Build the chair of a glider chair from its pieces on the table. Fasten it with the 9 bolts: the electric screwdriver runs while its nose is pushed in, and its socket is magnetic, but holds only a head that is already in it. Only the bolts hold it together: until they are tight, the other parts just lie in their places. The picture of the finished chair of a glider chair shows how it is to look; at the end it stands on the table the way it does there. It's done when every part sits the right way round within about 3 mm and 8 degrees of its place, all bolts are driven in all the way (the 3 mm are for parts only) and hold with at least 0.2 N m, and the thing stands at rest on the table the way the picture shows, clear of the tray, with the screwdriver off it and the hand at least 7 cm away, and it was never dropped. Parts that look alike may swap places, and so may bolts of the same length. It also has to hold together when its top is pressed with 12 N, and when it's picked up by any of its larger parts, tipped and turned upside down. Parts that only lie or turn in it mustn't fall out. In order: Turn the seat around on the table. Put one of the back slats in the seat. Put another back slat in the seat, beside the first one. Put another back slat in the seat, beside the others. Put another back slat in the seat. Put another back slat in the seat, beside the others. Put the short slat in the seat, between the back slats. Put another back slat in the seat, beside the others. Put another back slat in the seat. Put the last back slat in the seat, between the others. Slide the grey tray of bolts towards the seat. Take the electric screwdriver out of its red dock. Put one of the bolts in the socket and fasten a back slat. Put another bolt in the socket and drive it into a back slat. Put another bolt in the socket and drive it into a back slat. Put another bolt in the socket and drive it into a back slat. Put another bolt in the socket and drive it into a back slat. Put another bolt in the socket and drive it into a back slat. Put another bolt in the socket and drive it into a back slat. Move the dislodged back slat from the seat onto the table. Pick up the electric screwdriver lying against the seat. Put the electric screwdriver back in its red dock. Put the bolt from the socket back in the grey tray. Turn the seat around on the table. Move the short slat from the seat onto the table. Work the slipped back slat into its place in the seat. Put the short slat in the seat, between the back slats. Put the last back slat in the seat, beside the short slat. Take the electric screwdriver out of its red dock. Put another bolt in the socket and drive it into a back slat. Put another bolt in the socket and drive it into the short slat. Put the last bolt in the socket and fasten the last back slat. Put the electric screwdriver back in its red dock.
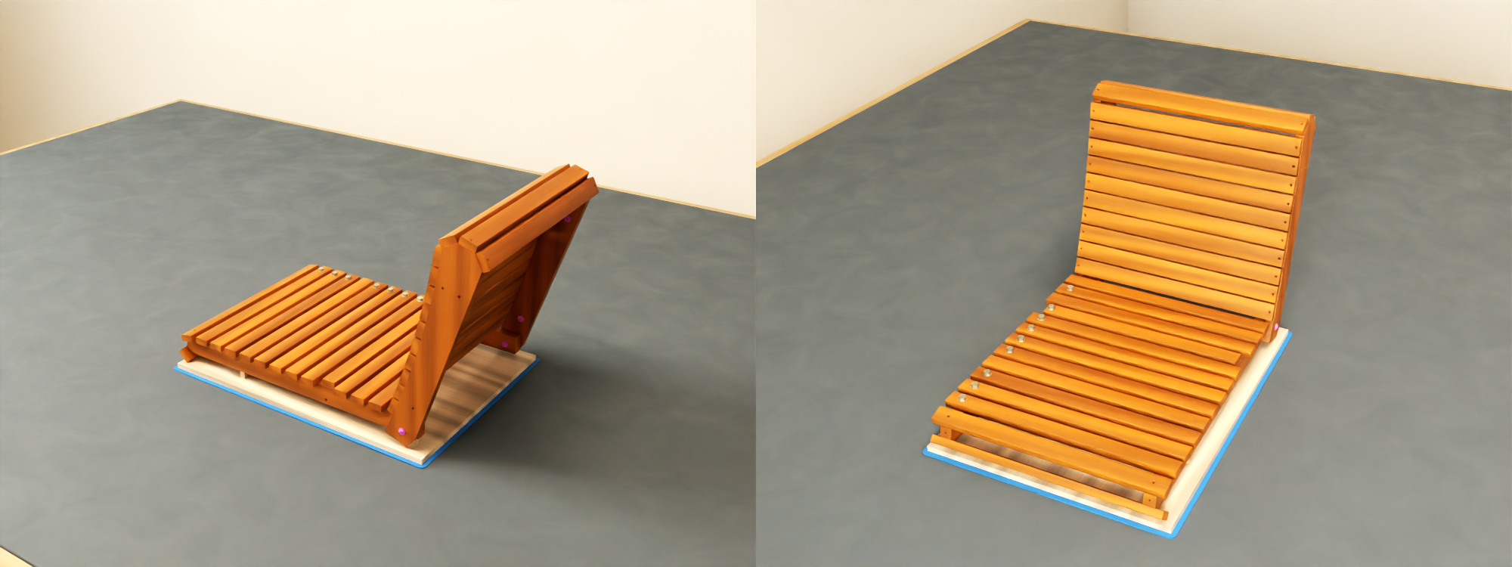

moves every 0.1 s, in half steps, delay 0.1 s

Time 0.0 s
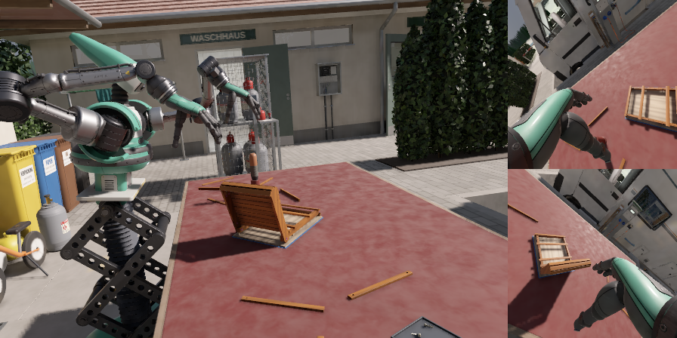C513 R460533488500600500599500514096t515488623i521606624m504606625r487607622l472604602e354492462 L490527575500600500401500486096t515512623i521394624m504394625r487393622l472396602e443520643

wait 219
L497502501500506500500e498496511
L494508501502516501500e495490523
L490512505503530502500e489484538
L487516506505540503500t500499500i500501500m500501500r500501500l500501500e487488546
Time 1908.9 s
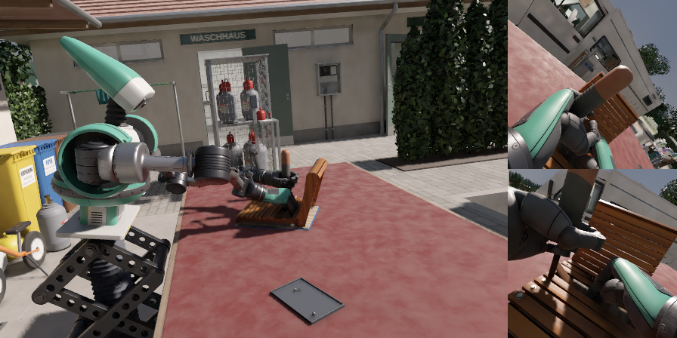C513 R528614556543586528590461483000t511573604i520524611m504543622r488547619l472553609e471547470 L529588561526506404403499474001t518465606i519440608m506458580r490460566l479461560e410592618

Ri499506504l500501500
Rt505502502i499504502 Lm500500495
Rt505502502i499507505 Lm500499494
Rm501498498 Lm500501497
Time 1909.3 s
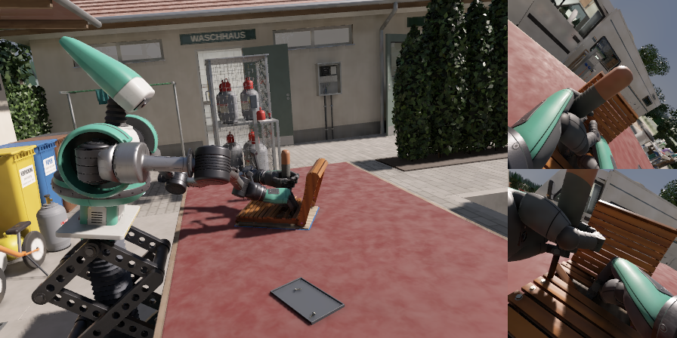C513 R528615555543586528590461483000t513573606i519524610m504541621r488545619l472553609e471548470 L529588561526505404403499474001t518465606i519440608m506458580r490460566l479461560e410592618

Lm500498494
hold
Rt506501505
Rt505501504 Lm500501498
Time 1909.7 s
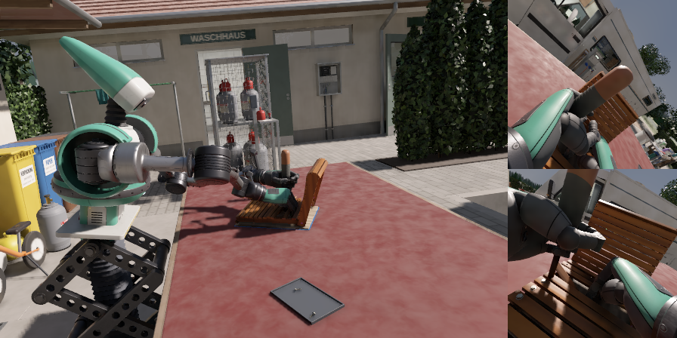C513 R528614556543586528590461483000t512573605i519525611m504543622r488545619l472553609e471547470 L529588561526506404403499474001t518465606i519440608m507458579r490460566l479461560e410592618

Rt506501502 Lm500500495
Rt505502501l500499500
Lm500498494
Rt506501503
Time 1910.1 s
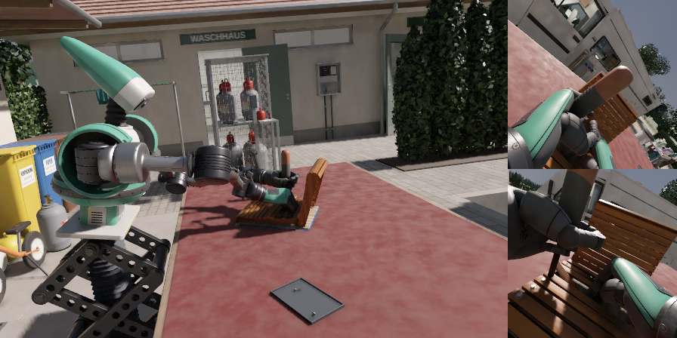C513 R528615555543586528590461483000t511573605i520524611m504542621r488545618l472553609e471548470 L529588561526506404403499474001t518465606i519440608m507458580r490460566l479461560e410592618

Ri499505504m501495498 Lm500499496
Ri499506504m501496497 Lm500499494
Rl500501500
Lm500499495
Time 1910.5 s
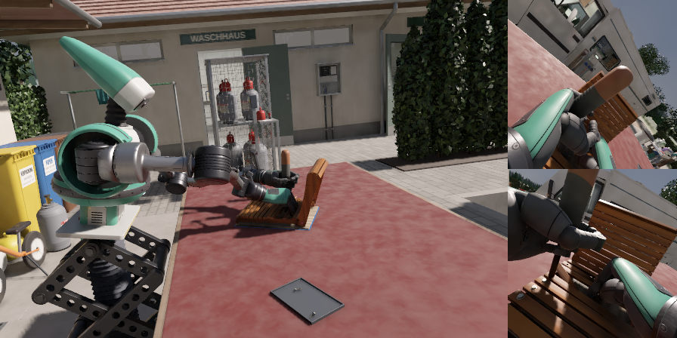C513 R528615556543586528590461483000t512573605i519525612m504542622r488545619l472552609e471548470 L529588561526505404403499474001t518465606i519440608m507458580r490460566l479461560e410592618

hold
Lm500499495
hold
hold
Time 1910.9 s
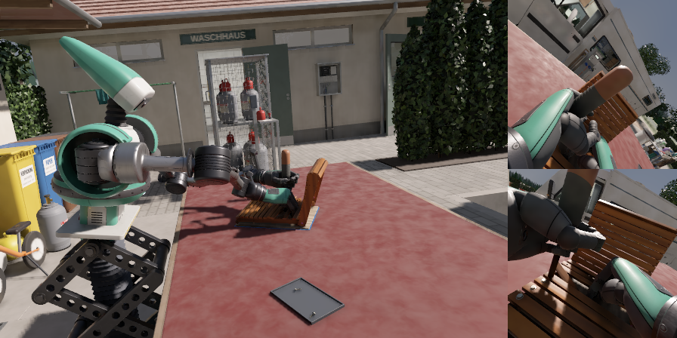C513 R528614556543586528590461483000t512573605i519525611m504543621r487546619l472553609e471547470 L529588561526506404403499474001t518465606i519440608m507458580r490460566l479461560e410592618

Rt506501504
hold
Rt506502502i500505504m501495498l500497500 Lm500499494
Ri500506505m501496498l501500500 Lm500500496
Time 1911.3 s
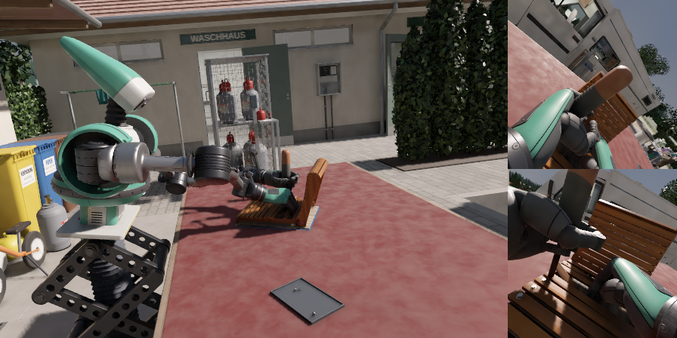C513 R528615556543586528590461483000t511573605i519525611m504543621r488546619l472553609e471548470 L529588561526505403403500474001t518465606i519440608m507458580r490460566l479461560e410592618

Lm500500495
Lm500499495
Lm500499495
Rt505501503
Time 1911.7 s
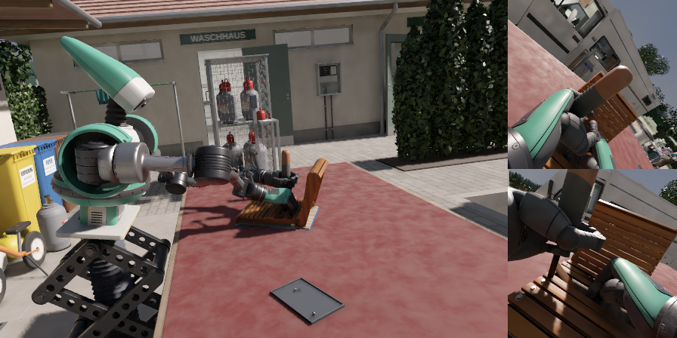C513 R528615555543586528590461483000t512573605i520524611m504542621r488545619l473552609e471547470 L529588561526505404403499474001t518465606i519440608m507458580r490460566l479461560e410592618

Lm500499495
hold
Rt505502502 Lm500499495
Lm500499496
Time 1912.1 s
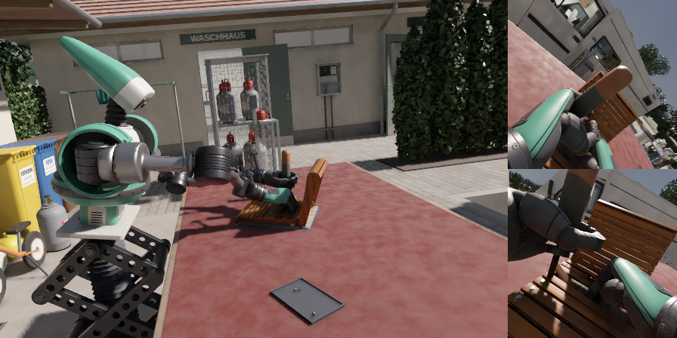C513 R528615555543586528590461483000t512573605i520524611m504541621r488545619l473553609e471547470 L529588561526505404403499474001t518465606i519440608m507458580r490460566l479461560e410592618

hold
Rt505502503
Lm500500496
Lm500499494
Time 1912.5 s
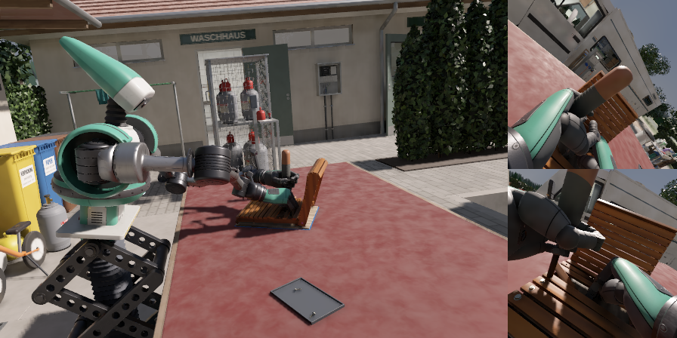C513 R528614555543586528590461483000t512572605i520523610m504541621r488544618l473552609e471547470 L529588561526506404403499474001t518465606i519440608m507458580r490460566l479461560e410592618

hold
hold
hold
hold
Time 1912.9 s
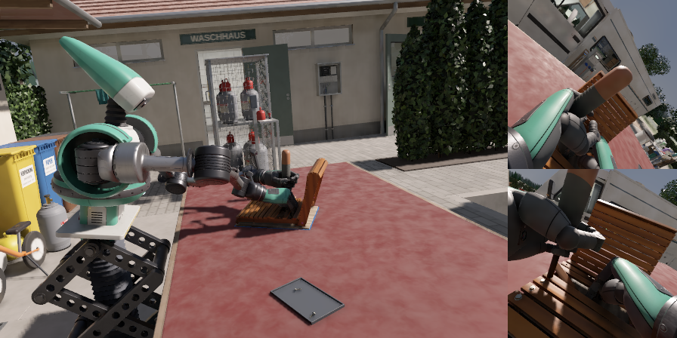C513 R528614555543586528590461483000t512573605i520524611m504543621r488545619l473553609e471547470 L529588561526506404403499474001t518465606i519440608m507458580r490460566l479461560e410592618

hold
Lm500499496
hold
hold
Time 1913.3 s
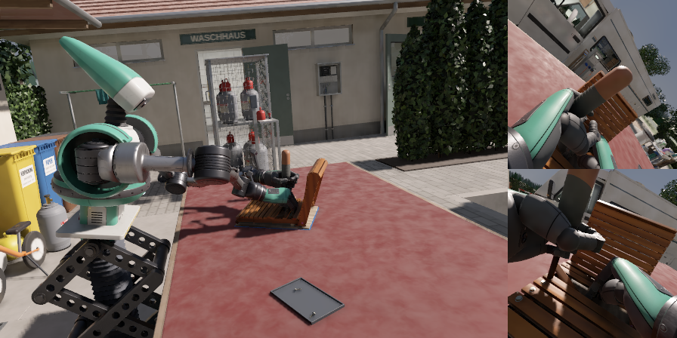C513 R528614556543586528590461483000t511572604i521524611m503544622r488546619l473553609e471547470 L529588561526506404403499474001t518465606i519440608m507458580r490460566l478461560e410592618

Ri498504503m502493497r501499500l500496500
Ri498506504m502496497r501500500l500499500
Rl500501500
Rl500502500
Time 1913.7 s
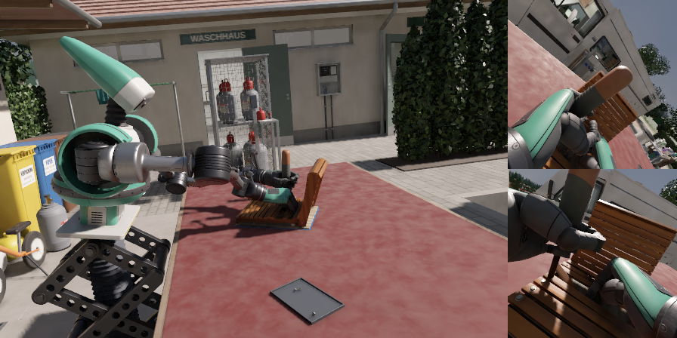C513 R528614556543586528590461483000t511572605i520524611m503544622r488546619l472551609e471547470 L529588561526505404403500474001t518465606i519440608m507458580r490460566l478461560e410592618

Ri499505504m501495498
Ri500507505m501497499
Rt505501501 Lm500499496
Rt506501504
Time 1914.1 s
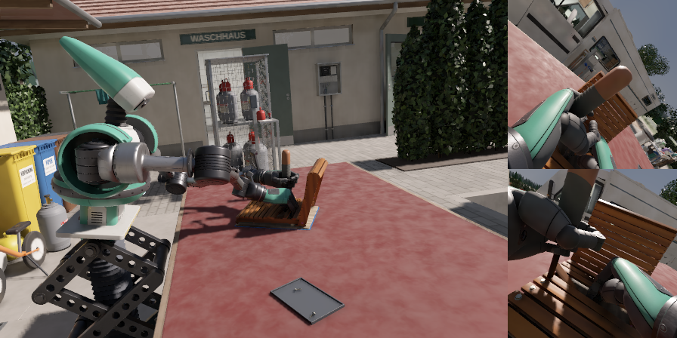C513 R528614555543586528590461483000t511574604i520524611m504543621r488544618l472553609e471547470 L529588561526505404403499474001t518465606i519440608m507458580r490460566l479461560e410592618

Rt506500505
Lm500499496
Rt506500503 Lm500500496
Lm500499496
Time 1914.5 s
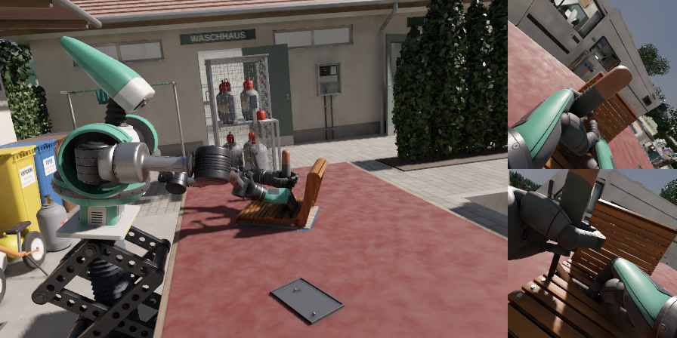C513 R528615555543586528590461483000t512574605i519525611m504543621r488543618l472553609e471547470 L529588561526505404403500474001t518465606i519440608m507458580r490460566l479461560e410592618

Lm500500497
Lm500499496
hold
Rt506500504
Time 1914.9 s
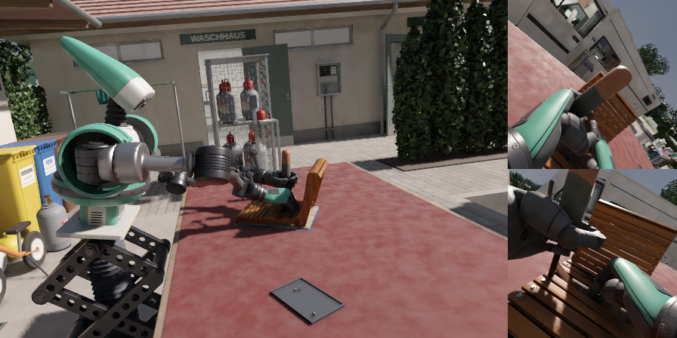C513 R528615555543586528590461483000t511574604i519525611m504544621r488543618l472553609e471547470 L529588561526505404403500474000t518465606i519440608m507458580r490460566l479461560e410592618

Rt506501503 Lm500498494
L500500500
R497508498 L499502502
R498504499 L499504502m500499496
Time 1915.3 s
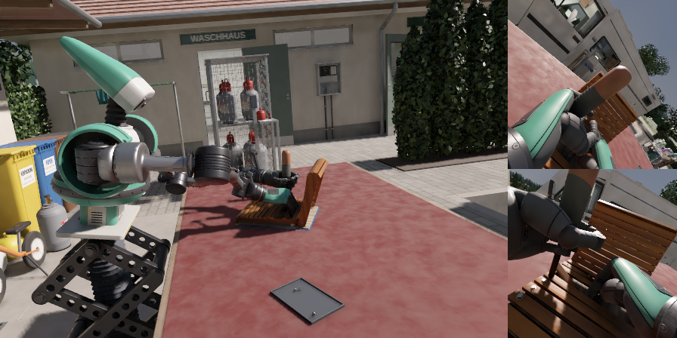C513 R528615556543586528590461483000t511574606i519526611m504543621r489542617l472553609e471548470 L529588561526505404403500474001t518465606i519440608m506458580r490460566l479461560e410592617

R498498499t506501502 L500506500
R498494499 L500506500m500499494
R498490499t506500503 L498508499
R500486500t506500503 L498510499
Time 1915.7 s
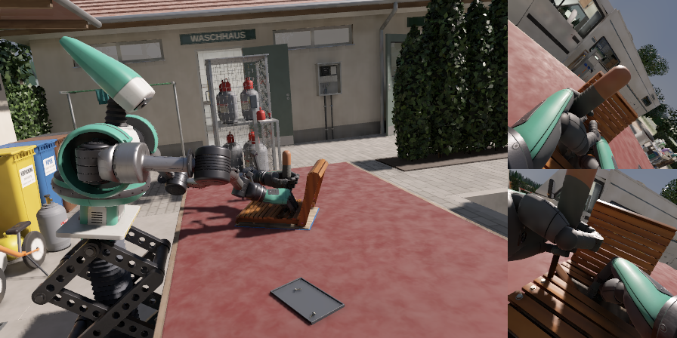C513 R528615555542586528591461483000t511575605i519526612m503544622r488543618l472553609e471548470 L529589561526505404403500474001t518465606i519440608m507458580r490460567l479461561e410593617

R500490500 L498512499
R499494502i500504503
Lm500499496
hold
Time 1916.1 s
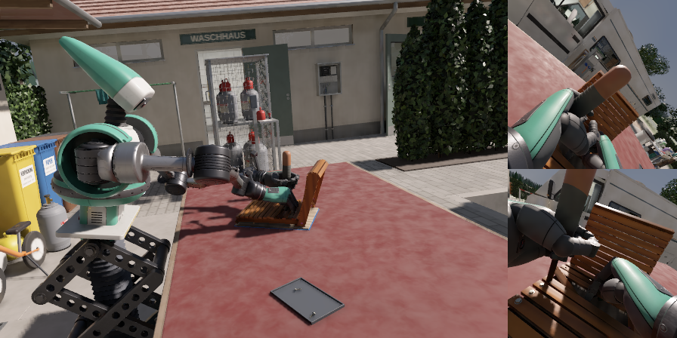C513 R528613555542586528591461483000t511575605i519527613m503545622r488543618l472553609e471547469 L529589561526506404403500474001t518465606i519440608m506458580r490460567l479461561e410593617

hold
hold
hold
hold
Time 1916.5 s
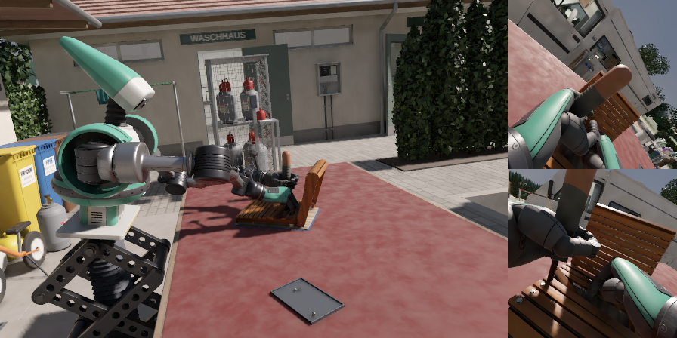C513 R528613555542586528591461483000t511575605i518528613m503545622r488543618l472553609e471547469 L529589561526506404403499474001t518465606i519440608m506458580r490460567l479462561e410592617

hold
Rt506498504
hold
Ri501501501
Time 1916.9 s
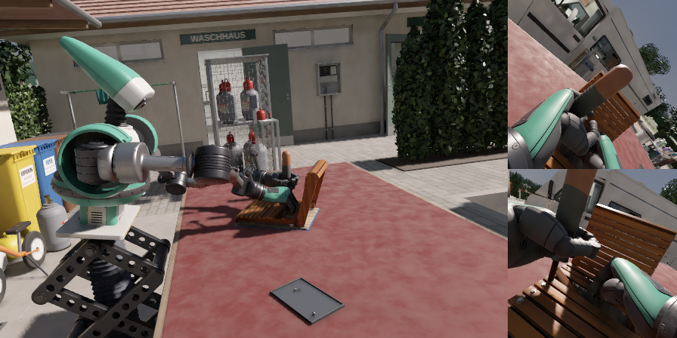C513 R528613555542586528591461483000t511576604i518529614m503546622r488545619l472553609e471547469 L529589561526506403403499474000t518465606i519440608m507459580r490460567l479461562e410592617

Rm502493497
Rt506499504 Lm500499497
Ri500502502 Lm500499496
hold
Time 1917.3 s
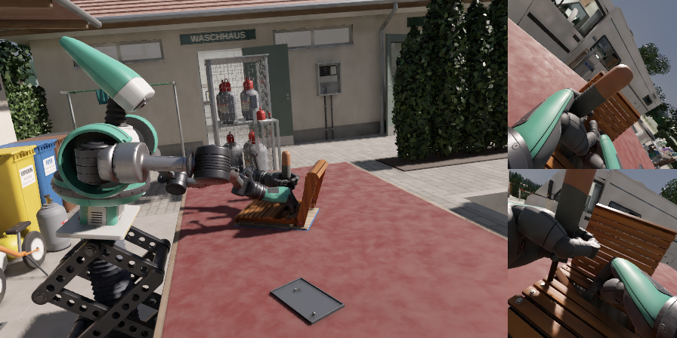C513 R528613555542586528591461483000t511575605i519528613m503545622r488544618l472553609e471547469 L529590561526506403403499474000t518465606i519440608m507458580r490460567l479461561e410592617

Rm502494497
R500498500
R498494499t506501502
R500492500t507500503
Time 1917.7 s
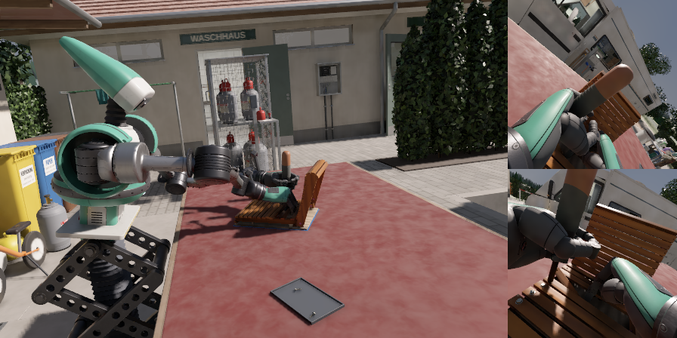C513 R528613556542586528591461483000t510574605i519528613m503545622r488544618l472553609e471547469 L529590561526506404403498474000t518465606i519441608m507459580r490460567l479462561e410592617

R500490500
R498488499
R497488501
R497488501
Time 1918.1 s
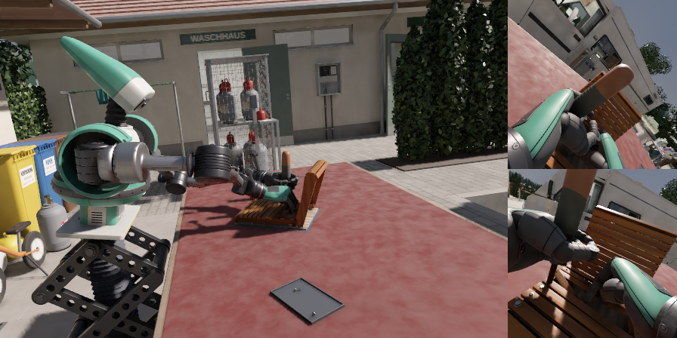C513 R528612555542586528591461483000t511575605i518527613m503545622r488543618l472552609e471546469 L529590561526507404403498474000t518465606i519441608m507459579r490460567l479462561e410592618

Lm500498495
Ri500500501m502490496r500500501l500497500
Rr500501501
Ri500500501r500501501 Lm500499496
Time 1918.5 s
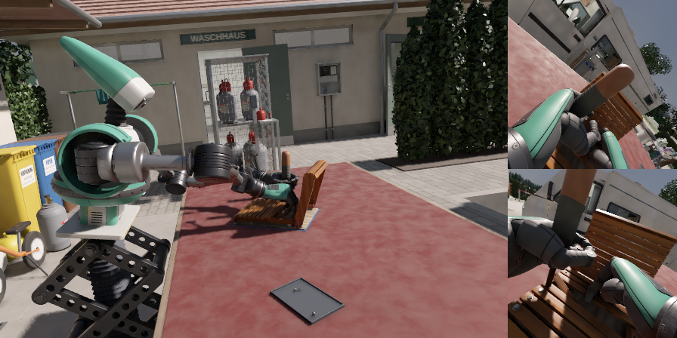C513 R528610555543586528590461483000t511575605i519528613m503544622r488543618l472552609e471546469 L529590561526506404403498474000t518465606i519441608m507458579r491460567l479462561e410592618

Rr501499500 Lm500498495
Ri500501501m502493496
Rt506502501i499502501m501494496 Lm500500499
Rt505502503i499503503r500500501 Lm500499496
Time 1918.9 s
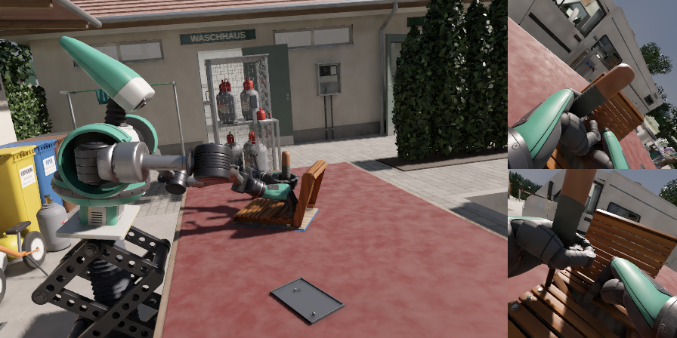C513 R528610555543586528590461483000t512573605i520525612m504542623r489542619l472549609e471546469 L529590561526507404403498474000t518465606i519441608m507458579r491460567l479462561e410592618

Rt505502502r500501501 Lm500498495
Rt506501504
Rt505501503m502494495r500501500l500501500
Rt505502502i498500500m501494496r500500499l499500500
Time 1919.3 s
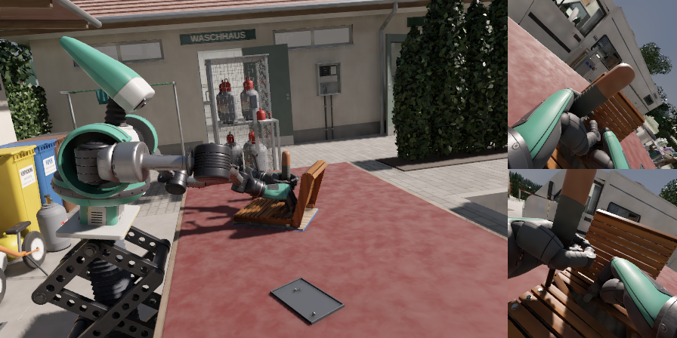C513 R528610555543586528590461483000t512573606i520527614m504542623r489541619l473549609e471546469 L529590561526506404403498474000t518465606i519441608m507458578r491460567l479462561e410592617

Rr500501500
R499496502l499500501 Lm500500498
R500494500 Lm500499496
R500490500
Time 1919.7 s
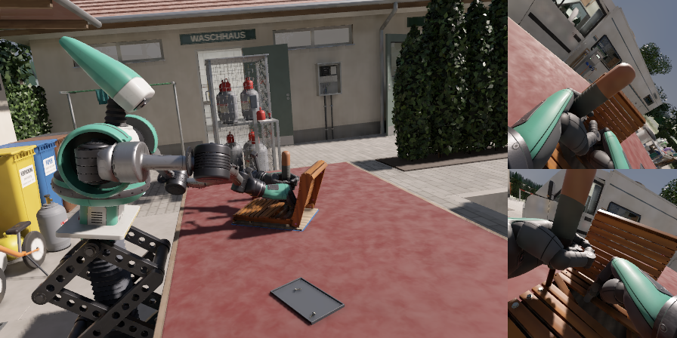C513 R528610555542586528591461483000t512573606i520526613m504542623r489541618l473548609e471546469 L529590561526507404403498474001t518465606i519441608m507458579r491460567l479462561e410592617

R497490501t505502501i499502501m501496496r500502500l499502500
R497490501t505502502i499502502m501495496r500501500l500501500
R498490499i499505502m501498496r500504500l500504500
Rt504500503i499506503m501499497r500504501l500502500
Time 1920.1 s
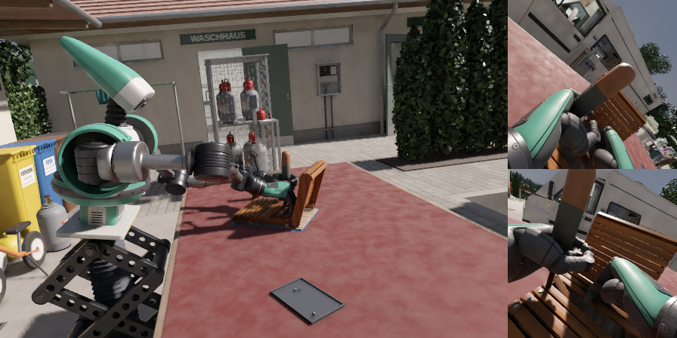C513 R528608555542586528591461483000t513573606i520525613m504541622r489542618l473549609e472545468 L529590561526506404403499474000t518465606i519441608m507458578r491460567l479461560e410592617

Ri499504503m501498497r500504502
Rt504502500m500497499r500501501
Rt504499502i500505503m500502501r500501500l500502500
Rt503492507i500508504m500506503r499502501
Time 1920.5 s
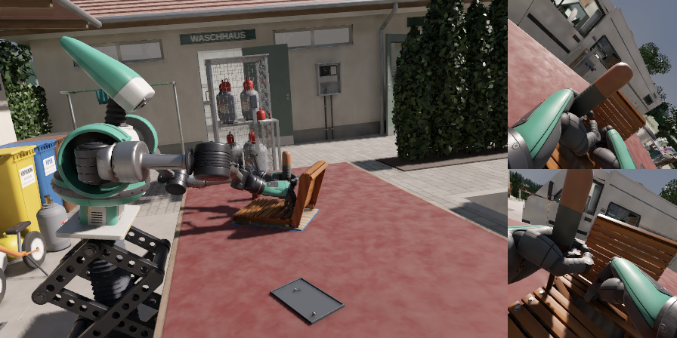C513 R528608555542586528591461483000t514573608i519529615m505538619r489545619l473551609e472545468 L529590561526507404403499474001t518465606i518441608m507457575r490460566l479461560e410592617

Rt503488508i501511506m499508503r499503501
Rt504496503i500506504m500504502r500501500
Rt505503498i499504502m500501500
Rt506507495i500498499r500499499
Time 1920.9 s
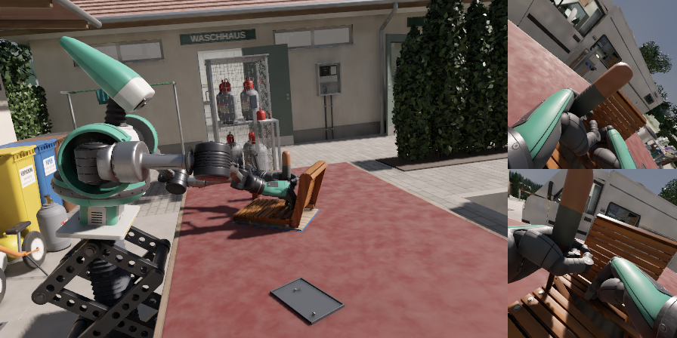C513 R528608555542586528591461483000t513568612i519534617m505541620r488547620l473553609e472545468 L529590561526508404403500474001t518465606i518441608m507457576r490460567l479461560e410592618

Rt505507495m500499499 Lm499499499
Rt506507494i499494496m500498499r500499500
Rt505502499i500496497m500500501 Lm500499499
Rt505499502i500499499m500501501r500500501
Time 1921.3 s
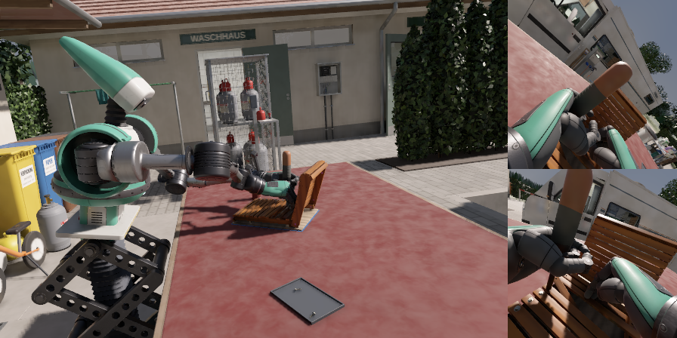C513 R528608555542586528591461483000t513573608i519534617m505540619r488546619l473553609e472545468 L529590561526508404403499474001t518465606i518441608m506457575r490460566l479461560e410592618

R500498500t504496504i500502502m500502501
R500492500t505498502i500502502m500501500r500501500
R500484500t505498502i500502502m500501501r500501500
R500480500t505499501
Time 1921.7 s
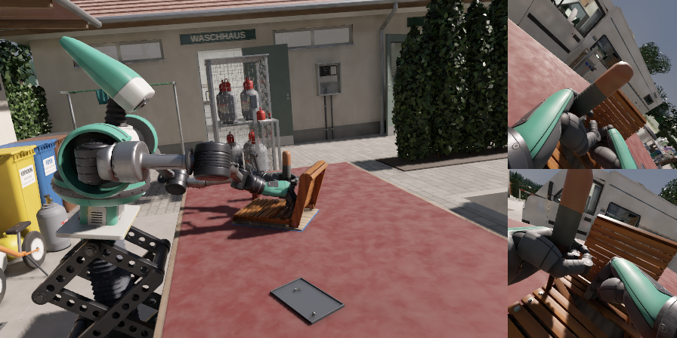C513 R528607555542586528591461483000t513571610i519534618m505541620r488546620l473553609e472544468 L529590561526507404403499474001t518465606i518441608m506457575r490460567l479461560e410592617

R500480500e503484499
R500482500t503480511i501510505m500507504r500503501
R500484500t502481511i501509504
Rt503483509
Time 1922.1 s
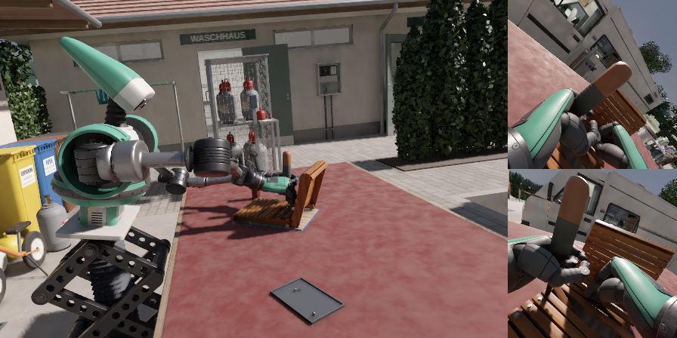C513 R528604555542586528591461483000t513568612i520538621m505541620r488547620l473553609e472542467 L529590561526507404403499474001t518465606i518441608m506457575r490460567l479461560e410592618

Rt503491504i499499499
R500498500t505513492i498489494m500499500r500498499
Rt506524484i498484491m500495497r500497499
Rt506524483r500497499
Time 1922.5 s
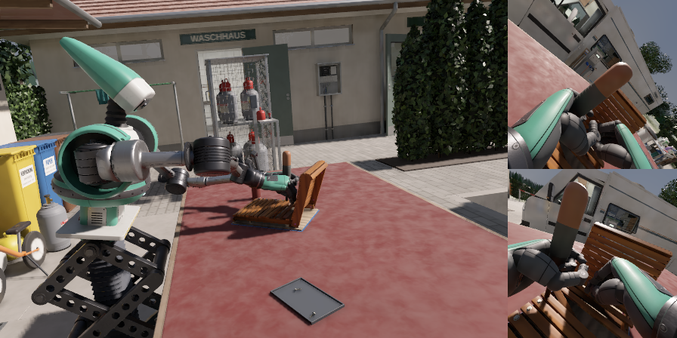C513 R528602555542586528591461483000t514556619i521544623m504546623r488549621l473553609e472541467 L529590561526508404403499474001t518465606i518441608m506457575r490460566l479461560e410592618

Rt506512492i499491495m501497498
Rt505499501i500497498m500501500
Rt504494506i500502502m500502501
Rt505497503i500503502m500501501
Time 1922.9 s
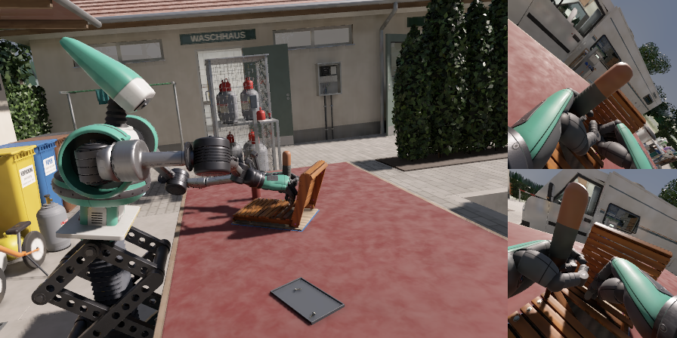C513 R528602555542586528591461483000t513572609i519530615m505540620r488546619l473553609e472541467 L529590561525507404403499474001t518465606i518441608m506457575r490460567l479461560e410593618

Rt505501499i500502501
Rt505499501i500502501m500502501r500501500
Rt505501499i500499500m500501500
Rt505502500m500501500
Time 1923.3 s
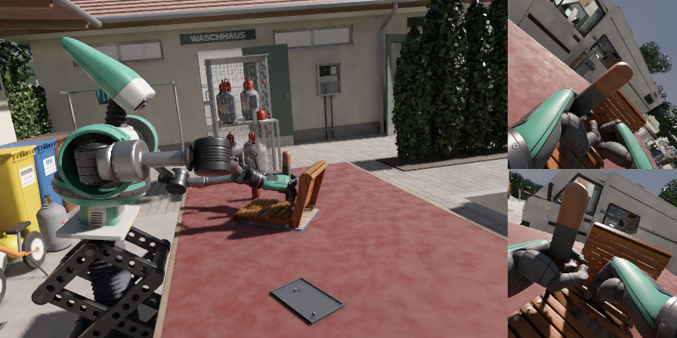C513 R528602555542586528591461483000t513571610i519534617m505541620r488546619l473553609e472541467 L529590561526508404403500474001t518465606i518441608m506457575r490460567l479461560e410592618

Rt505503498
Rt505502499i500497498
Rt505500500i500499499m500501501
Rm500501501
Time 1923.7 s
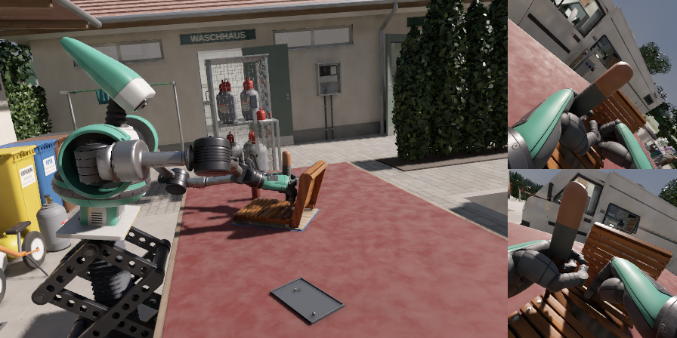C513 R528602555542586528591461483000t512571610i519533617m505541620r488547619l473553609e472541467 L529590561526507404403499474001t518465606i518441608m506457575r490460567l479461560e410593618

Rt505501500i500501501m500500501
Rt505502499i500501500
Rt505499501i500502501m500501500
Rt505495504i500504502m500503501r500501501
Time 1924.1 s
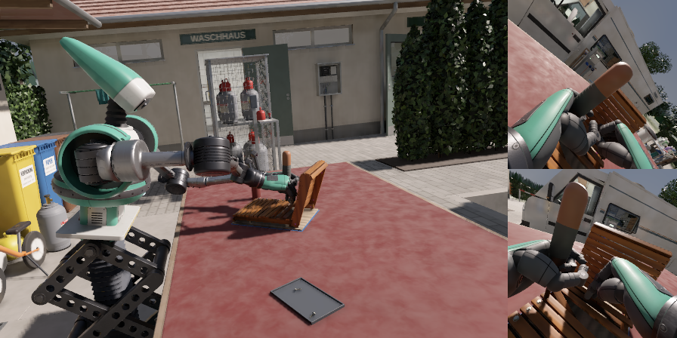C513 R528602555542586528591461483000t512571610i519532617m505541620r488547619l473553609e472541467 L529590561526507404403499474001t518465606i518441608m506457575r490460567l479461560e410592618

Rt505499501i500502501m500501500r500500501
R498500499t506504497i500497498m500499500r500499500
Rt507508494i499494497m500499500r500498499
Rt506507495
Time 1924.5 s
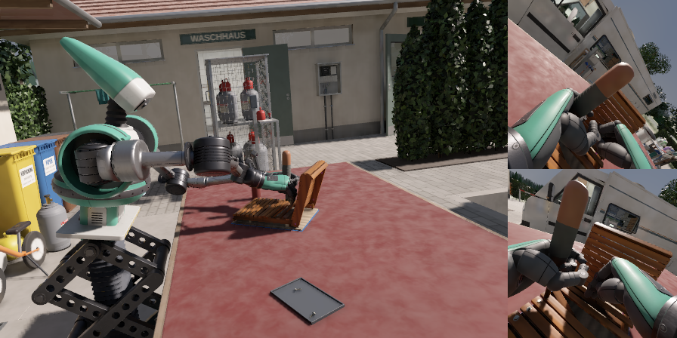C513 R528602555542586528591461483000t513570610i519535618m504541620r488546620l473553609e472541467 L529590561525507404403499474001t518465606i518441608m506457576r490460567l479461560e410593618

Rt505497503i500501501m500501501r500502500
Rt504489509i501506504m500503502r500502501
Rt504487509i501508505m500504502r500503501
Rr500502501
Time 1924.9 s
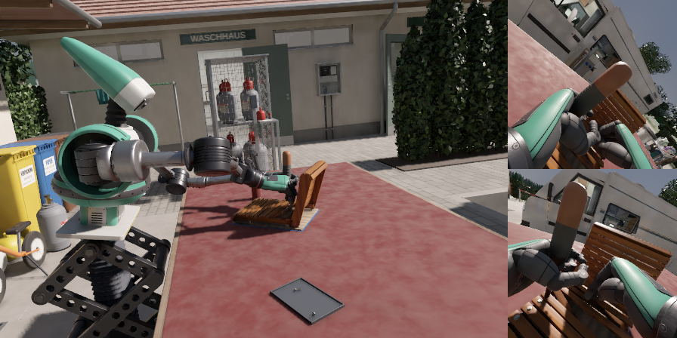C513 R528602555542586528591461483000t513571610i519534618m504541621r488546619l473553609e472541467 L529590561526508404403499474001t518465606i518441608m506457575r490460567l479461560e410592618

Rt503480510i501510504m500508504r500503501
Rt505503498i500496497m500502501r500499500
Rt506513491i499489493m501498499r500498499
Rt507522484i499485491m501495498
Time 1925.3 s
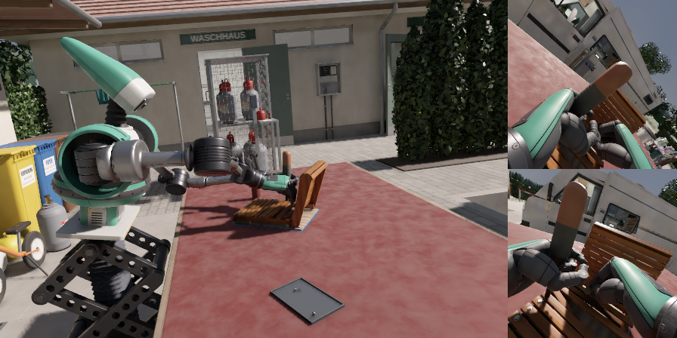C513 R528602555542586528591461483000t513559618i520543622m504544621r488549620l473553609e472541467 L529590561526507404403499474001t518465606i518441608m506457575r490460567l479461560e410593618

Rm501495498r500498499
Rt506512491i499490494
Rt504507495i499493496
Rt504504497i500501501
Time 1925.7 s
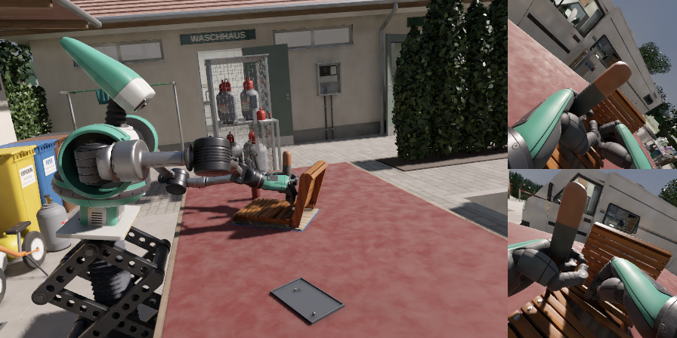C513 R528602555542586528590461483000t515573608i519529614m504537618r488546619l473553609e472541467 L529590561525507404403500474001t518465606i518441608m506457575r490460567l479461560e410593617

Rt503501500i500505503m501505503
Rt503499502r500501500
Rt503499502
Rt503496504i501505504m500504502
